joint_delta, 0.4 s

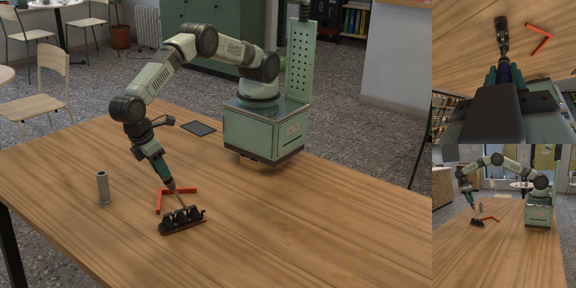R joints -4 59 5 59 4 83 20, 554 62 214, -36 10 -93, -24 -97 -1, 31. Camera 1294 985 883, -65 -62 -45, -69 73 -1

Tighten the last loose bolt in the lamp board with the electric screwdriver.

R505548501410504576500469
